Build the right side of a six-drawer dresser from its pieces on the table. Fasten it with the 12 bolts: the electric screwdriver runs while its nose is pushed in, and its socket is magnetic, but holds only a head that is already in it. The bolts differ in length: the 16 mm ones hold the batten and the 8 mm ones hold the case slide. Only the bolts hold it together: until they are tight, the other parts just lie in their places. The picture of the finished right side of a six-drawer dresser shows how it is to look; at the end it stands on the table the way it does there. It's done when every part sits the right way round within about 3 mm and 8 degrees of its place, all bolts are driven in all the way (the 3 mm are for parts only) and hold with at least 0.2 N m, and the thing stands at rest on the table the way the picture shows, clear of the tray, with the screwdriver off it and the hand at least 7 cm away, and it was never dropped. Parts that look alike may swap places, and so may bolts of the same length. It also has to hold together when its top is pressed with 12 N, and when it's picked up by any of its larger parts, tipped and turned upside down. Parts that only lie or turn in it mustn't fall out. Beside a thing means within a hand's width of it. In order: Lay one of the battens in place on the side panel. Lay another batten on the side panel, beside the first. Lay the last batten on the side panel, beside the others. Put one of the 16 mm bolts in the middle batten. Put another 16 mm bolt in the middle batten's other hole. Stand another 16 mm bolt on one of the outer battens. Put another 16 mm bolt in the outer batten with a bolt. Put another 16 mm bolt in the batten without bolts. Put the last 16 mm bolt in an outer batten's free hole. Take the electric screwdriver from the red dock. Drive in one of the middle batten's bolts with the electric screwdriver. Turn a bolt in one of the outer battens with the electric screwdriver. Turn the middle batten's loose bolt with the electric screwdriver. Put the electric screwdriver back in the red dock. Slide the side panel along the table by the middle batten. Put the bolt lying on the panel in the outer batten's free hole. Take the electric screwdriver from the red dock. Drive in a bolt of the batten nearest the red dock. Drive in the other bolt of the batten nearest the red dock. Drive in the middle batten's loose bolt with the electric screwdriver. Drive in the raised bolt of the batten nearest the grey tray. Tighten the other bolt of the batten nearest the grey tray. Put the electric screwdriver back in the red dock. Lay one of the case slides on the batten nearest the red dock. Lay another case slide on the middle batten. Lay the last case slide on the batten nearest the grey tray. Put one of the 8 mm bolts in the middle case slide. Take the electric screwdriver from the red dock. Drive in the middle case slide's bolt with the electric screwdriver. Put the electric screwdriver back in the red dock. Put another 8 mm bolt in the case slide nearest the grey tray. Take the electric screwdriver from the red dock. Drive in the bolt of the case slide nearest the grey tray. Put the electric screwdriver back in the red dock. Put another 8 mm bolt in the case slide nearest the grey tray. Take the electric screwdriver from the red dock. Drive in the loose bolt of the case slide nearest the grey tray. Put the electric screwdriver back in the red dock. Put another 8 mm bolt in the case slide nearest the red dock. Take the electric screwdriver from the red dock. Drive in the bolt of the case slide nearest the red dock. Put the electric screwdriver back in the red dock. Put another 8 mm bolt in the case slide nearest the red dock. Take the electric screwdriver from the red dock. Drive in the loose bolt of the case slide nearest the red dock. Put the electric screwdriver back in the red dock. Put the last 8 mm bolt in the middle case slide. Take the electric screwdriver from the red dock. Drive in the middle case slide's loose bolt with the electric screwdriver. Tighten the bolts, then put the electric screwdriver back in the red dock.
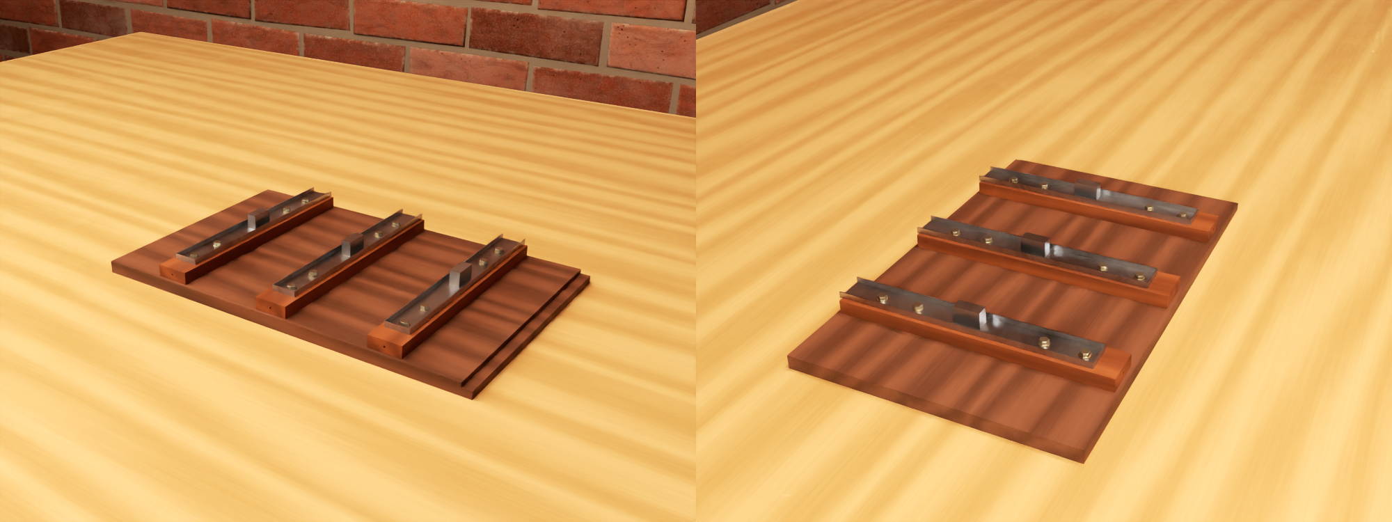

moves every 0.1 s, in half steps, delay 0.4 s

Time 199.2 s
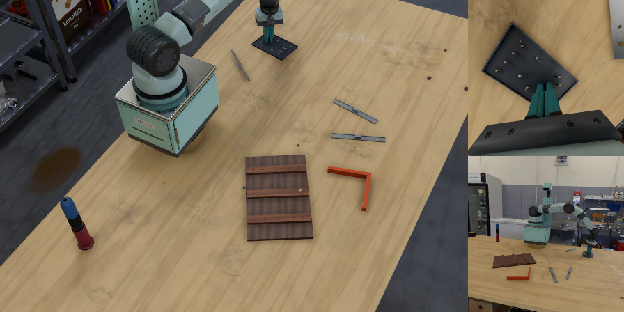C550 R509864697495600493402494484005e489755642

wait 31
R501486497500502500500
R502470495500504500500
R506460475496516500500
R510466449488532499500
R517468422482548499500
R519472401478562501500
R520472390476568505500
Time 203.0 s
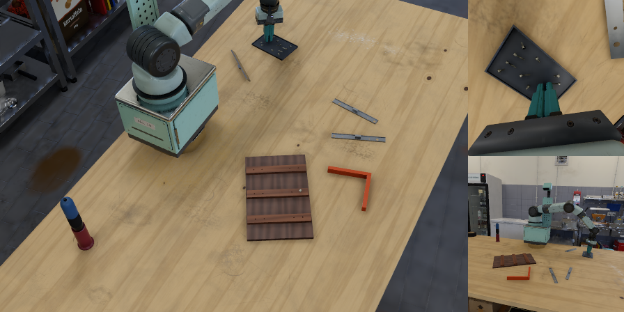C550 R510862697495600494401494485005e489752641

R515474388475568507500
R513476389476568511500
R511480389479568512500
R511480389480568514500
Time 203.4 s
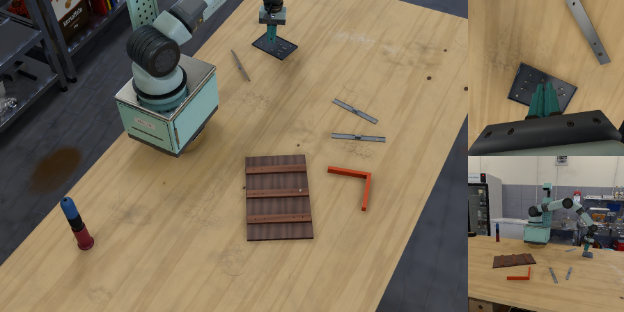C550 R513855683492599485402494517005e491743637

R508482388483568516500
R505484390484566518500
R503486391487564519500
R501486396489562520500
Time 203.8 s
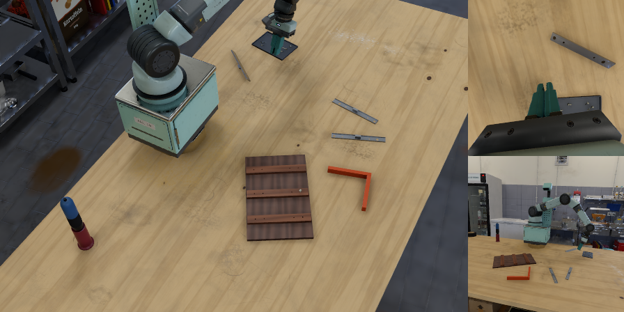C550 R515850660476594477422495562005e495736627

R502486394492564521500
R498486395495564522500
R496488396497562523500
R494490395499562522500
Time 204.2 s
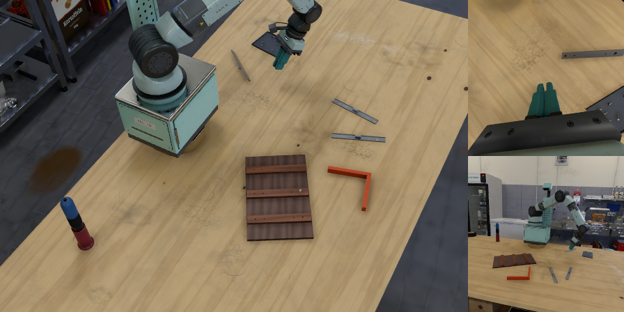C550 R516847637455588484460496591005e502733613

R491492399504562523500
R490492401506562522500
R490494401507562521500
R487494400509562520500
